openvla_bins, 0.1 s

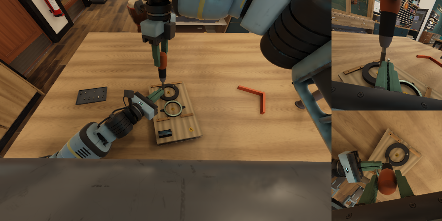R -17 -181 414, 1 61 79, 52 -68 51, 37. L -24 -77 495, 64 -61 47, 76 55 -33, 2. Base. Camera 494, 0 -51 -86

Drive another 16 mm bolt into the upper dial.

127 128 128 126 128 128 0 128 128 127 128 128 128 0 128 128 128
